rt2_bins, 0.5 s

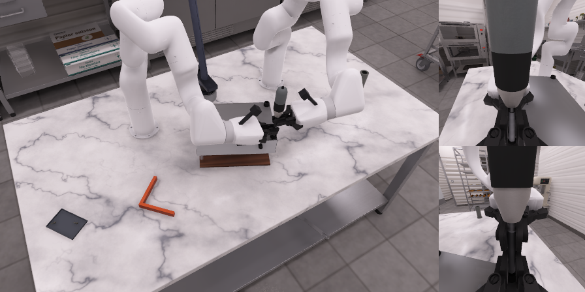R 476 10 200, 24 95 -18, 97 -25 -1, 10. L 485 38 240, -34 -92 -17, -94 34 0, 10. Camera 1110 -552 1049, -58 33 -75, 49 87 0

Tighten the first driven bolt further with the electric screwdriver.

0 127 128 128 128 128 128 255 128 129 128 129 128 128 255
